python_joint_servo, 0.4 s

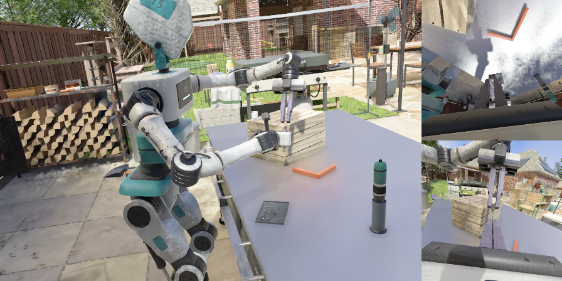R joints 50 40 -63 97 -54 29 -66, 522 31 966, 25 95 -17, 97 -26 -1, 2. L joints 86 28 -69 70 -71 91 120, 530 67 1013, -14 -52 -85, 97 -26 0, 12. Torso joints 339. Base. Camera 546 -1351 1380, -22 93 -29, 97 20 -11
right.servo_j([0.868, 0.701, -1.096, 1.688, -0.950, 0.503, -1.154])
right.gripper.move(0.002)
left.servo_j([1.502, 0.490, -1.209, 1.225, -1.240, 1.591, 2.092])
left.gripper.move(0.012)
torso.move(0.339)
base.move(0.000, 0.000, 0.000)

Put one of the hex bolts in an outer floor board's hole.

right.servo_j([0.894, 0.660, -1.117, 1.669, -0.977, 0.481, -1.136])
right.gripper.move(0.000)
left.servo_j([1.501, 0.490, -1.210, 1.225, -1.241, 1.591, 2.092])
